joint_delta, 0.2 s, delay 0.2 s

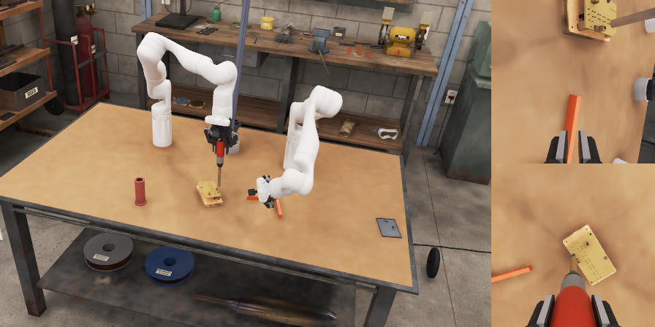R joints 20 47 -61 68 40 85 106, 429 69 247, -1 1 -100, 0 -100 -1, 34. L joints -15 60 -19 72 -10 91 61, 467 256 102, -60 -44 -66, -58 -34 75, 10. Camera 1915 461 1125, -84 -16 -52, -23 97 8

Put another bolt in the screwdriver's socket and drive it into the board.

R500499500499500501500466 L496434622555490467260500
